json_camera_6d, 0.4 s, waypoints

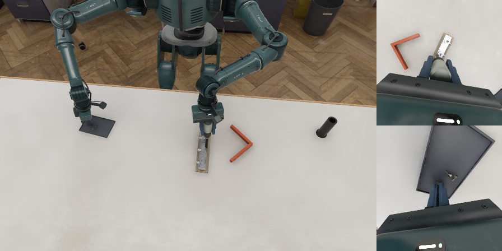R -476 -14 1214, -13 56 82, 33 80 -50, 3. L 76 23 981, 6 72 69, -99 12 -4, 32. Base. Camera 1035, -3 -52 -86
{"right": {"position": [-0.476, -0.014, 1.214], "rotation": [0.935, -0.205, 0.291, 0.330, 0.803, -0.496], "gripper": 0.003}, "left": {"position": [0.076, 0.023, 0.981], "rotation": [0.111, 0.681, -0.724, -0.992, 0.121, -0.038], "gripper": 0.032}, "base": [0.000, 0.000, 0.000]}

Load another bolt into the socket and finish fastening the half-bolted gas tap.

{"right": {"position": [-0.476, -0.014, 1.215], "rotation": [0.935, -0.204, 0.290, 0.330, 0.803, -0.496], "gripper": 0.000}, "left": {"position": [0.073, 0.023, 0.981], "rotation": [0.111, 0.685, -0.720, -0.992, 0.122, -0.036], "gripper": 0.000}, "base": [0.000, 0.000, 0.000]}
